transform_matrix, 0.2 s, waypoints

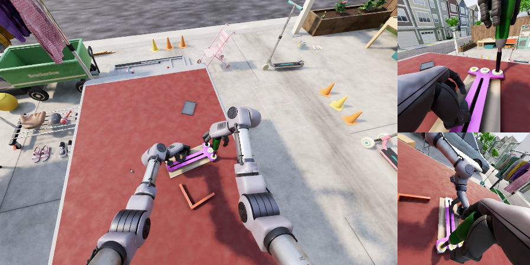R 599 -83 935, -4 1 -100, 14 99 1, 68, tips 15 5 125, 24 88 126, 5 88 125, -11 40 66, -27 38 59. L 601 65 781, -10 -50 -86, -90 41 -13, 5, tips 15 -32 108, 22 -61 110, 5 -44 74, -11 -40 66, -27 -38 60. Base. Head 0 58. Camera 229 0 1627, 53 0 -85, 0 -100 0
right matrix: -0.988 0.145 -0.044 0.599 0.144 0.989 0.013 -0.083 0.046 0.006 -0.999 0.935; gripper: 0.068; thumb: 0.015 0.005 0.125; index: 0.024 0.088 0.126; middle: 0.005 0.088 0.125; ring: -0.011 0.040 0.066; little: -0.027 0.038 0.059
left matrix: -0.416 -0.904 -0.097 0.601 -0.765 0.405 -0.500 0.065 0.491 -0.134 -0.861 0.781; gripper: 0.005; thumb: 0.015 -0.032 0.108; index: 0.022 -0.061 0.110; middle: 0.005 -0.044 0.074; ring: -0.011 -0.040 0.066; little: -0.027 -0.038 0.060
base: 0.000 0.000 0.000
head: -0.001 1.012

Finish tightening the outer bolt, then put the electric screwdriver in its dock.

right matrix: -0.989 0.144 -0.043 0.598 0.144 0.990 0.012 -0.083 0.045 0.006 -0.999 0.930; thumb: 0.015 0.006 0.125; index: 0.025 0.089 0.125
left matrix: -0.416 -0.904 -0.096 0.601 -0.765 0.406 -0.501 0.065 0.492 -0.135 -0.860 0.781; gripper: 0.006; thumb: 0.015 -0.031 0.109
head: 0.001 1.012
